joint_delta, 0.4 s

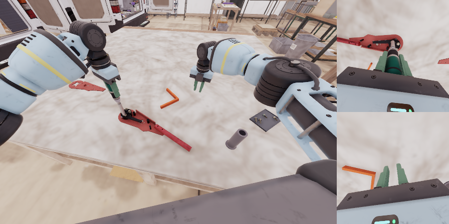R joints 121 20 -102 38 99 -84 -124, 696 -275 94, 0 0 -100, -62 -79 0, 22. L joints 116 20 -70 67 79 -106 -2, 624 150 187, -1 0 -100, 74 68 -1, 30. Torso joints 361. Base. Head -10 49. Camera 207 -14 499, 64 -11 -76, -18 -98 0

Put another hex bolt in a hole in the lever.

R503502500506500499504500 L550409430359520478461470 T499
